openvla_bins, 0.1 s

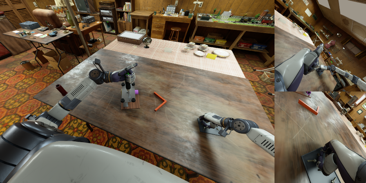R 459 227 664, 0 65 76, -41 -69 59, 0, tips 18 40 105, 19 55 107, 6 45 63, -10 43 57, -22 42 51. L -4 -61 501, 80 49 -36, -61 63 -49, 0, tips 65 -95 79, 22 -35 63, 5 -33 65, -11 -31 65, -28 -42 73. Base. Head 22 49. Camera 649, 0 -65 -76

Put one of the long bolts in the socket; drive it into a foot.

128 126 126 128 128 128 0 128 128 128 128 128 128 128 128 128 128 128 128 128 128 128 128 128 128 128 128 128 0 128 128 128 128 128 128 128 128 128 128 128 128 128 128 128 128 128 128 128 128
